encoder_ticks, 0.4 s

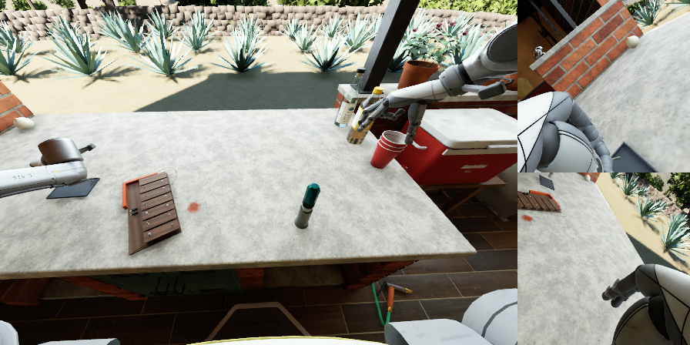R joints 122 101 -113 119 123 -50 -20, 539 -378 282, 0 0 -100, 64 77 0, 104, tips 9 -10 133, 26 112 135, 7 112 136, -11 43 71. L joints 59 81 -91 83 37 -69 115, 626 741 57, 4 31 -95, -28 -91 -31, 0, tips 19 -45 122, 19 -57 124, 7 -47 75, -11 -45 67. Torso joints 617. Base. Camera 135 -3 557, 69 -3 -72, -4 -100 0
3431,3197,762,3397,3444,1474,1821,104,9,-10,133,26,112,135,7,112,136,-11,43,71,2723,2974,1014,2993,2472,1261,3356,0,19,-45,122,19,-57,124,7,-47,75,-11,-45,67,617,0,0,2048

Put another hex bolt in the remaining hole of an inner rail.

3435,3198,768,3395,3447,1465,1823,103,9,-10,134,26,112,135,7,112,136,-11,43,70,2751,3016,963,3099,2371,1277,3284,0,18,-47,121,20,-55,123,7,-47,75,-11,-45,67,611,0,0,2048
